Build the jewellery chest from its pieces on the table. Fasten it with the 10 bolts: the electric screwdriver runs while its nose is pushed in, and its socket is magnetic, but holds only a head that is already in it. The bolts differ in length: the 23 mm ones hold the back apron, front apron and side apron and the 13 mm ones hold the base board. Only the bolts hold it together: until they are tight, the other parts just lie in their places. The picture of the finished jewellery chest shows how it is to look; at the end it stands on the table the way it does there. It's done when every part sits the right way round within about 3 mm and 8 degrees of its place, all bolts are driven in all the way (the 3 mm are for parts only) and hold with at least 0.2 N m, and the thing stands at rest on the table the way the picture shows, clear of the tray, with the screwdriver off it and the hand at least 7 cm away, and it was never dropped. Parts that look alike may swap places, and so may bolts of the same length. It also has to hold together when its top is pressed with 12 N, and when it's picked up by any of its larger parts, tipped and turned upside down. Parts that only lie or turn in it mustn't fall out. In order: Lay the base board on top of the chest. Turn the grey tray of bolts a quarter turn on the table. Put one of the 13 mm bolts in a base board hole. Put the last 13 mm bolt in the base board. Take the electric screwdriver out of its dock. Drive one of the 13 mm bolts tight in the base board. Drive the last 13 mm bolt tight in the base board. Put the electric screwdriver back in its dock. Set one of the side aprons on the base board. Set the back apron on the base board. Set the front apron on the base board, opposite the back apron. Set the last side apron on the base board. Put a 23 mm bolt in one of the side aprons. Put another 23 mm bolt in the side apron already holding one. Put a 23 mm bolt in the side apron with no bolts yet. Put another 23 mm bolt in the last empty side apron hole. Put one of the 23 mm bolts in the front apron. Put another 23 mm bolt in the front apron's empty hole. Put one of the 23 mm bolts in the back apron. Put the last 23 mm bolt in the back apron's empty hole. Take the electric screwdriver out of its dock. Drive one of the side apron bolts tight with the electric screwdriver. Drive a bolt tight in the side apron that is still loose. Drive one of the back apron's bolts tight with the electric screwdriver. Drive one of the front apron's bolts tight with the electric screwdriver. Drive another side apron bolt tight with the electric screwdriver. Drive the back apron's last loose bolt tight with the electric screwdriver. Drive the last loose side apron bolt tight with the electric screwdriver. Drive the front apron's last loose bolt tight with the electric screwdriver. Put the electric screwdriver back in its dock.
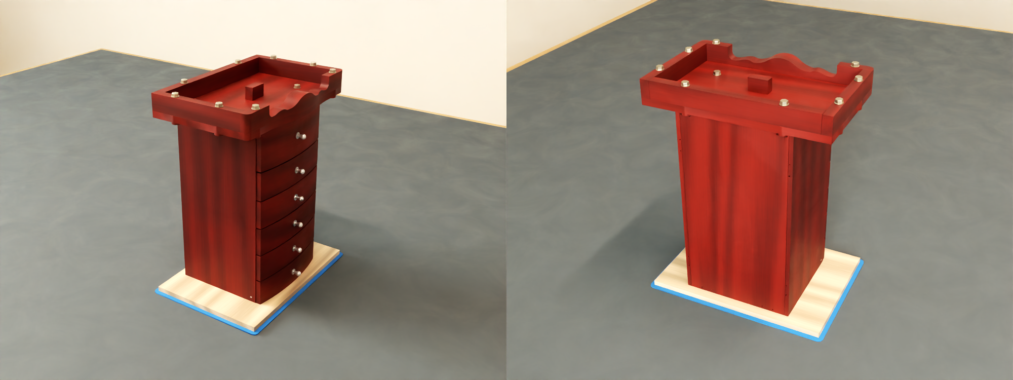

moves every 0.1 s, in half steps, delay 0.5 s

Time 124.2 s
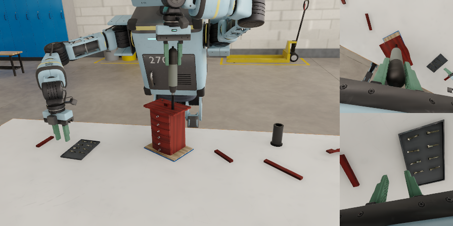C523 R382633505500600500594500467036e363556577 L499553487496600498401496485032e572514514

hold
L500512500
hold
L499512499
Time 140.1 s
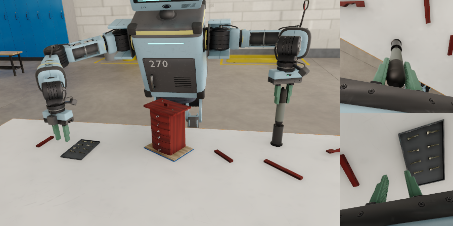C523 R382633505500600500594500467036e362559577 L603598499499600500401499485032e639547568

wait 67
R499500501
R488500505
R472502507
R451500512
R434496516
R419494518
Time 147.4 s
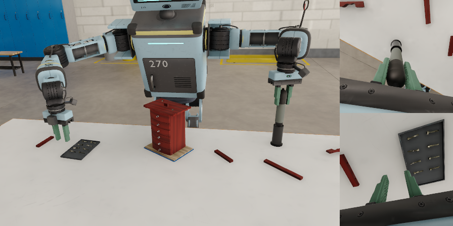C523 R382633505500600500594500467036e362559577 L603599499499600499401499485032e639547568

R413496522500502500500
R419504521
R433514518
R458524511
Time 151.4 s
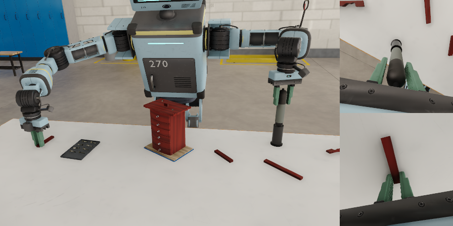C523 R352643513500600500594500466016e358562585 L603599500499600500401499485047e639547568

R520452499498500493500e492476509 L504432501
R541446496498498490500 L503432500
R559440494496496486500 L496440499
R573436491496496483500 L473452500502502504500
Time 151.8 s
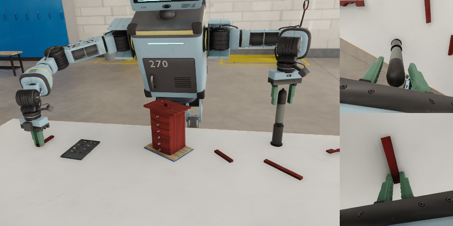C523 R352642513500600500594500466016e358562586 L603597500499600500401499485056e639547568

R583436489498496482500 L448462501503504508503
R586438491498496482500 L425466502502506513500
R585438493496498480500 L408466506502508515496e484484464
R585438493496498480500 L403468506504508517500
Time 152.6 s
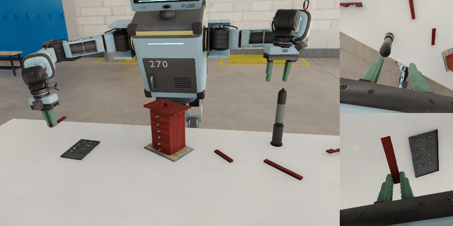C523 R374617511517599497594483470016e356554589 L593575500493600502401494488056e636544561

R584448484496496483500e507498474 L397478501502506518497
R583436480492498482500 L394474498500506518507e462478452
R583450489498498482500e510504471 L392488500502508518500
R584432484493498481500 L391476499498508520500e458478454
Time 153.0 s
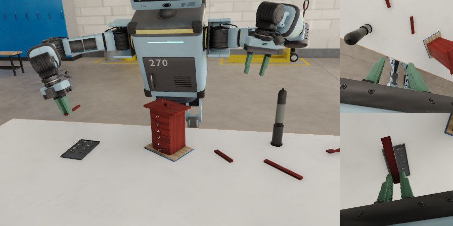C523 R393603509531595494591469473016e357550587 L571567501481598504402481494050e632541551

R587456493498496482500 L397490501502506518496
R586434488492496482500 L397472498500506518500
R584446490496498483500 L397482501500506518500e447492455
R586440488495498482500 L395480503498506520500
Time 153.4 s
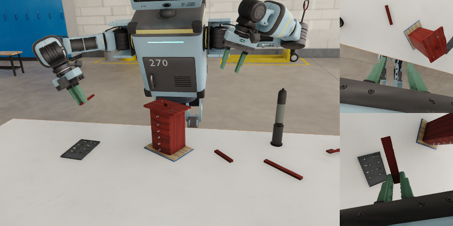C523 R412591505543590492587456476016e359548581 L548563502469595507405469499047e624539539

R585442493495496482500e522486466 L398482505500506518497
R579442493493498483500 L397480507500506518507
R573452493496498486500 L394482507498506520500
R555468493498498490500 L395486505498506520500e437500468
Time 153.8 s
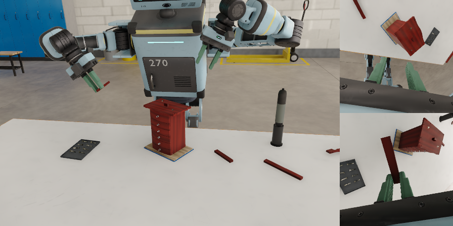C523 R431577503555583489580444481016e363547574 L524558501456590510410456504043e613536528

R532480491497500494500 L398488505500506518497
R514490496 L400490507498506517500
R504496498 L401490505498504517500
L420504506499502513500
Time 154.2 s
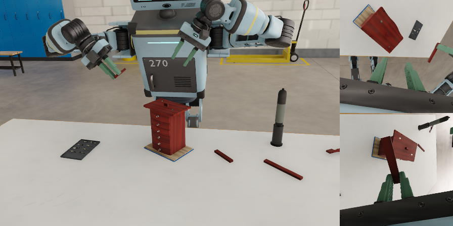C523 R449564501566574487573433484016e368544566 L501554502445583512417444508040e600534519

R500502500 L441520506498500509500e461504489
Re499498501 L459526506
L472522507499500501500
L485512505
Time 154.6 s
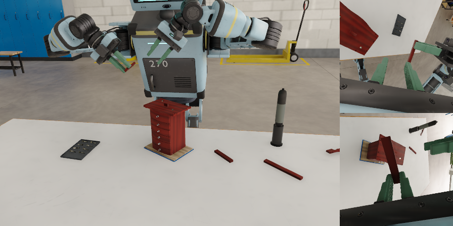C523 R458558499569571486569429486016e371543562 L478551504435575514426434513037e585535512

hold
hold
hold
hold
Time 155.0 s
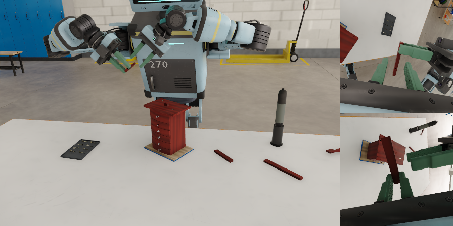C523 R458559499569571486569429486016e371544562 L464554505431571514431429514037e575536509

hold
hold
hold
hold
hold
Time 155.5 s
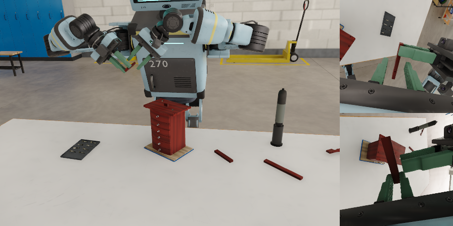C523 R458559499569571486569429486016e371543562 L462556506430570514431429514037e574536509

hold
L497504503501500499500
L492506509504498498500
L486508509
L485510505
L487512502
L490512502
L493508502
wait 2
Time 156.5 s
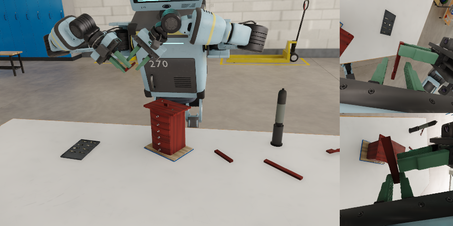C523 R458559499569571486569429486016e371543562 L460557507431571515430429512037e573537509

L500500500500500500463
hold
hold
hold
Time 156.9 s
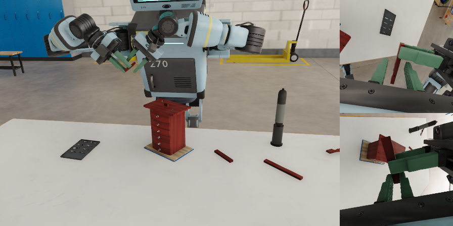C523 R458559499569571486569429486016e371543562 L458559508431571515430429512037e571538508

hold
hold
hold
hold
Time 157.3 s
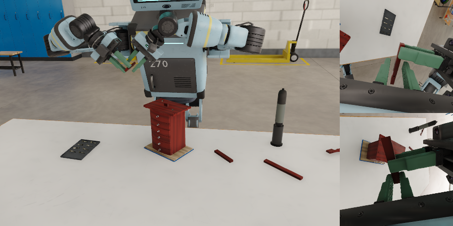C523 R458559499569571486569429486016e371543562 L458559508431571515430429512020e571538508

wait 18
R500500500500500500520
hold
hold
hold
R493494499 L499496499500500506500
R482486500 L497490500502500513500
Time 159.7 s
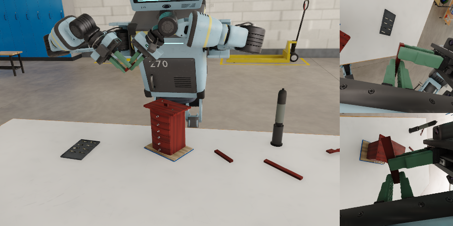C523 R458559499569571486569429486016e371543562 L458559508431571515430429512007e571538508

R475480501499500499500 L496484502505500521500
R473480503494498497500 L496480502506500529500
R476488503487492496500 L497482500506500529500
R483500504477488496500 L497484500505500524500
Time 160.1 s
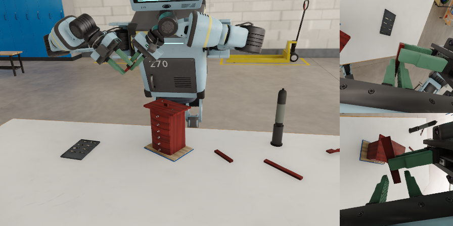C523 R458559499569571486569429486036e371543562 L458559508430570515431429512007e571538508

R486510504466484493500 L497490500504500514500
R486520504457480491500
R489526503451480491500
R493526505450482493500 L500500500
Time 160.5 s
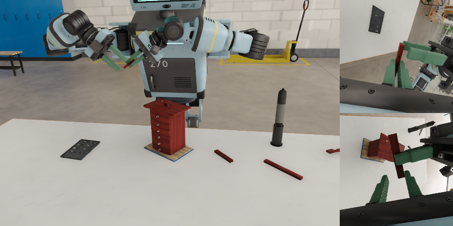C523 R452554500570569485569428489036e369543565 L457555508419557517444418510007e575543509

R497526503450482493500
R501530501447482493500
R504530501446486494500
R508526500447488496500e493538532
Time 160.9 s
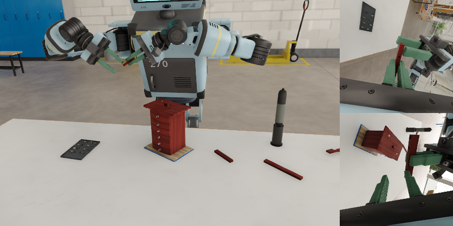C523 R449557500577560476564426519036e364549571 L457554508415549518452413508007e577548509

R514524499446490497500
R523524499445490499500
R528518499445492499500
R532510497445496499500
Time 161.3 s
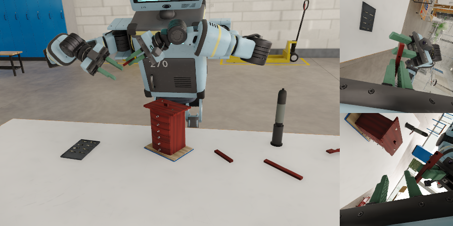C523 R449564501583544466555438555036e361559579 L457554508415549518452413508007e577548509

R532502497449498500500
R530498497453498501500
R524494497462500501500
R518494498473500500500
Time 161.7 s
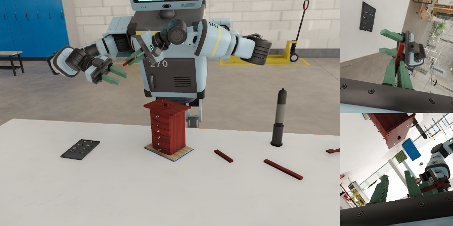C523 R453569501587526458549465580036e360568585 L457554508415549518452413508007e577548509

R510496498484500499500
hold
hold
R500500500500500500500
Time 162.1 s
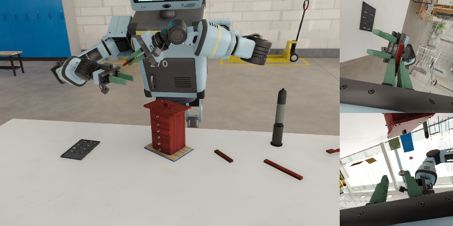C523 R459569500588509453548497588036e364579586 L457554508415549518452413508007e577548509

hold
hold
hold
hold
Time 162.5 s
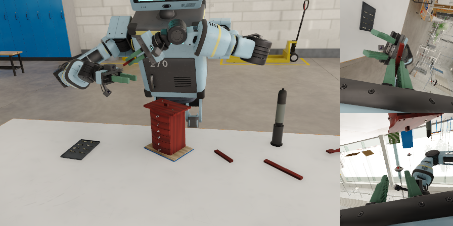C523 R461569500587504452548506588036e366584585 L457554508415549518452413508007e577548509

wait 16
R496502504502500504500 L501502501504498498500
R488504511506500511500 L504506501511494494500
R477506517512500522500 L509512502518488486500
R466510523517500532500 L513518504524480479500
R456512528520500540500 L516520503531476474500
R449514532526500545500 L517522502535472473500
R448514534528500547500 L516522501534468471500
R445516534527500548500 L517522502532466470500
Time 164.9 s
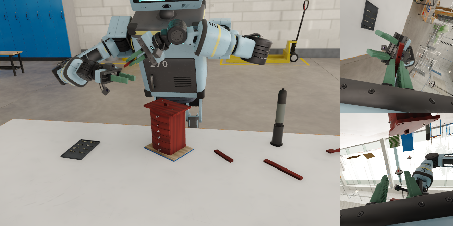C523 R459569501587511452548506588036e364581586 L457555508416551518448414501007e577547509

R442516534527500548500 L519524503532464470500e496460504
R442514537527500548500 L519524503531464471500
R441512536527498548500 L517524502530462473500
R439514534528498550500 L516526503528460472500
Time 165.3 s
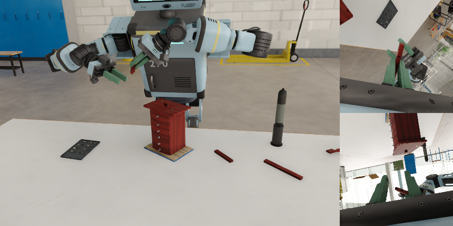C523 R449572508578545457546505589036e358566589 L461559509423562516436429470007e578542509

R439510534528500550500 L517522505525460472500
R438512536527500548500 L517520505524458473500e488464505
R441510536526498545500 L517522505524456473500
R445506531525498541500 L517522505521454473500
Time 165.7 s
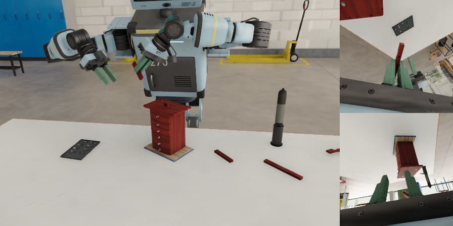C523 R436575516555577469544504589036e357555589 L465565509435574513436455438007e577534510

R456504525520500534500 L517526502520454475500
R468500520514500523500 L516520501517454475500e479468508
R482502514508498512500e500494494 L514522502516452474500
R492500506503498506500 L516522503513452474500
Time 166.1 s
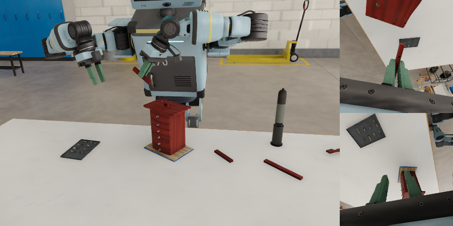C523 R422578524523596486543502590036e358549584 L468569510447584510454482413007e574527511

L514516502510452477500
L514526502510450477500
L513524501507450477500
L510524501506450478500
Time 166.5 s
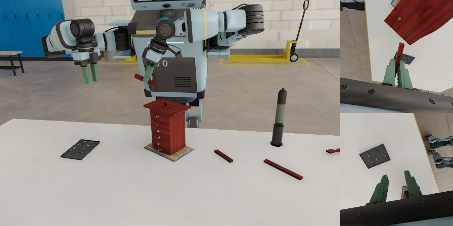C523 R413579529501600500543500590036e360547580 L472575511462592507486502401007e571521512

L510522501504450477500
L511522499502450477500e461476511
L510520498499454480500
L507518501498460485500
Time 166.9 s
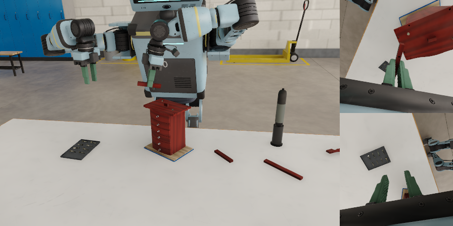C523 R413578529500600500543500590036e359545580 L475580511477597504525509404007e565515514

L504520501498472490500
L503522500500488494500
L501520501501496499500
hold
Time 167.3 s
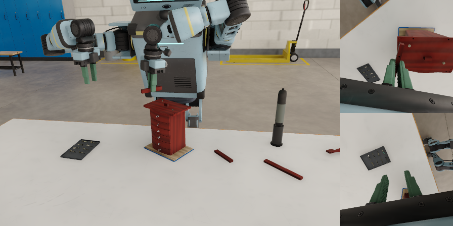C523 R413578529500600500543500591036e359545580 L478585511493600500560504420007e557511515

hold
L500500500
hold
hold
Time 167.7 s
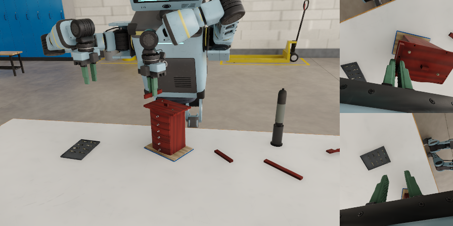C523 R413578529500600500543500591036e359545580 L479589512500600499573499432007e552510516

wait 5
L500502500
L499510499
L497518500
L499518501
L499514501
L500508500
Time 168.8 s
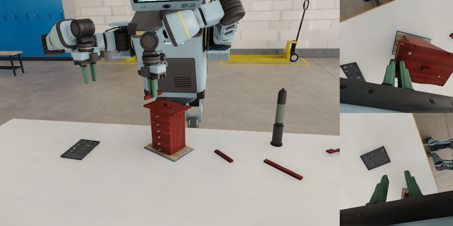C523 R413578529500600500543500591036e359545580 L479590512500600500574500432007e551510516

L500506500
L500506500
L500506500
L501506501
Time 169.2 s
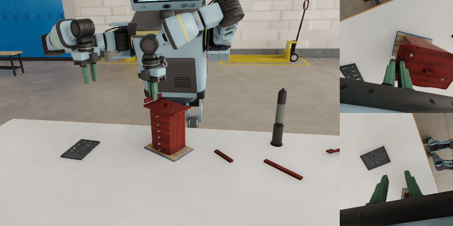C523 R413578529500600500543500591036e359545580 L478593512500600500574500432007e551512515

hold
hold
hold
L499504501
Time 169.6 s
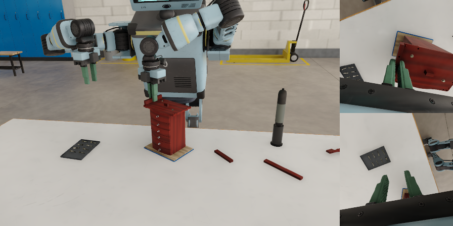C523 R413578529500600500543500591036e359545580 L478595512500600499574500432007e550512515

L500504500
hold
L503504500
hold
L501502501
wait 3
L501504501
hold
hold
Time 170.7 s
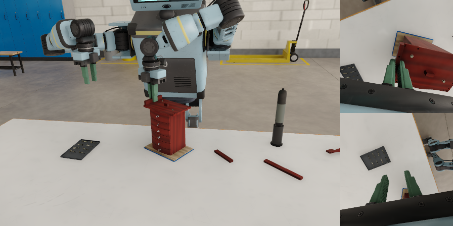C523 R413578529500600500543500591036e359545580 L478595512500600499574500432007e551513515

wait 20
L501504501500500500514
L501504501500500500513
hold
hold
L500498500
L500486500
L500472500
L500466500e502478510
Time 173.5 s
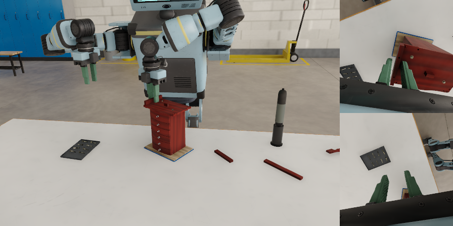C523 R413578529500600500543500591036e359545580 L479596512500600500573500432020e551513515

L499470501
L499482501
hold
hold
hold
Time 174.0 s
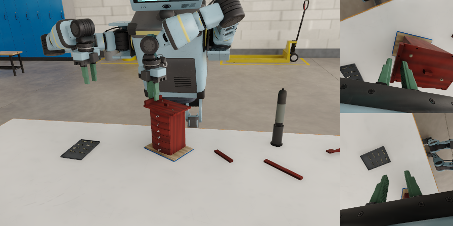C523 R413578529500600500543500591036e359545580 L479592512500600499574500432020e551512515

hold
R501500501
R502502504 L500500503 B502500500
R500502508 L500500508 B504501500
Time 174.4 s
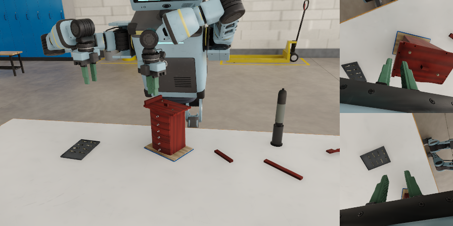C523 R413578529500600500543500591036e359545580 L478588512500600499574500432020e551509517

R499500513 L499500513 B507501500
R501500517 L501500517 B509502500
R500500518 L501500520 B511502500
R501500523 L501502523 B512502500
R500500527 L500502527 B513502500
R499502528 L499500528 B514503500
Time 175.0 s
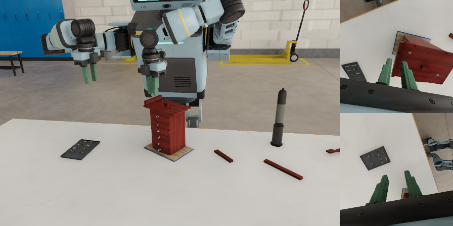C523 R413578529500600500543500590036e359545580 L478588512500600499574500432020e552508516

R501500528 L500498527 B515503501
R503500527 L503500527 B515502501
R501500525 L501500528 B514502500
R499500526 L499500526 B512502500
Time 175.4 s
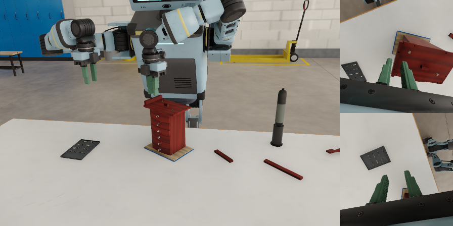C523 R413578529500600500543500590036e358545578 L479588512500600499574500432020e551507512

R500500524 L500500524 B511502500
R501500520 L501500520 B509502500
R501500514 L501500514 B508502500
R502500510 L500500508 B505501500
